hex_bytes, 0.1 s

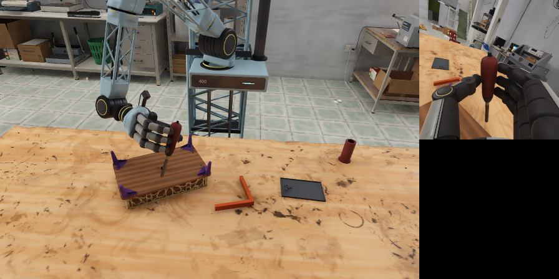R -113 471 708, 80 7 -60, -54 -35 -76, 29, tips 0 -28 176, 30 24 178, 0 24 178, -30 21 178. Camera 702, 1 56 83, 100 -2 0

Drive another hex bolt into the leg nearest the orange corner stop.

84D7738F08DA80981BE8A800800800800800800800800800800800800
